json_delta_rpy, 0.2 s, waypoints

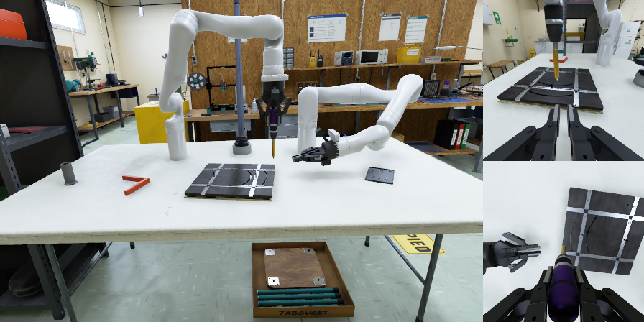R 375 134 244, 0 0 -100, -1 -100 0, 31. L 359 236 82, 1 -97 -22, -100 -1 0, 11. Camera 1373 41 430, -94 -3 -33, -2 100 -4

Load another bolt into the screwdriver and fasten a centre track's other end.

{"right": {"position": {"x": 31.7, "y": -89.4, "z": -10.0}, "rotation": {"roll": -0.2, "pitch": 0.0, "yaw": 0.7}, "grip": 0.25}, "left": {"position": {"x": 18.3, "y": 90.3, "z": 0.0}, "rotation": {"roll": 16.5, "pitch": -5.2, "yaw": -3.1}, "grip": 0.12}}
